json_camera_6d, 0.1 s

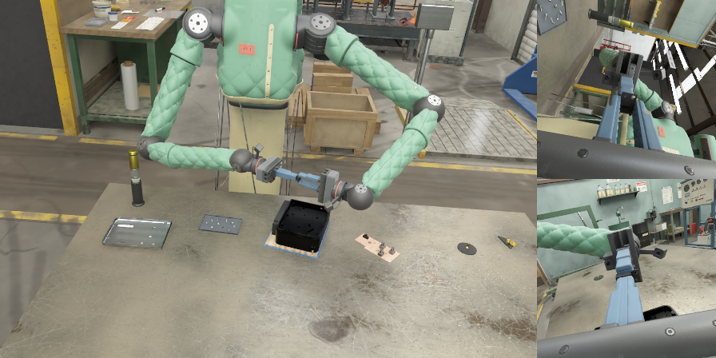R 87 -8 1608, 88 28 -39, -48 44 -76, 0. L 114 0 1595, -88 -28 37, 6 -85 -52, 17. Base. Camera 1041, 5 -86 -51
{"right": {"position": [0.087, -0.008, 1.608], "rotation": [0.045, -0.854, -0.519, -0.476, 0.439, -0.762], "gripper": 0.000}, "left": {"position": [0.114, 0.000, 1.595], "rotation": [-0.462, 0.436, -0.772, 0.055, -0.855, -0.516], "gripper": 0.017}, "base": [0.000, 0.000, 0.000]}

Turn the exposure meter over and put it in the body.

{"right": {"position": [0.087, -0.008, 1.608], "rotation": [0.044, -0.854, -0.518, -0.476, 0.438, -0.763], "gripper": 0.014}, "left": {"position": [0.114, 0.000, 1.595], "rotation": [-0.462, 0.436, -0.772, 0.056, -0.855, -0.516], "gripper": 0.000}, "base": [0.000, 0.000, -0.001]}
